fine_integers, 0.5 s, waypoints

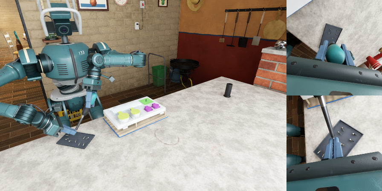R 462 -128 48, -1 70 -72, 100 0 -1, 2. L 468 -30 163, 24 -34 -91, 71 -58 40, 35. Base. Camera 1163 -209 530, -74 51 -43, 57 82 -1
46235,-12840,4839,-17696,-17619,-7053,172,46804,-2955,16284,24722,11353,1090,3472,0,0,0

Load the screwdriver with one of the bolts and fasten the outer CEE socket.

46310,-12772,5017,-17465,-17775,-7219,0,46478,-2915,16100,21960,18766,-1627,33,10,-22,1
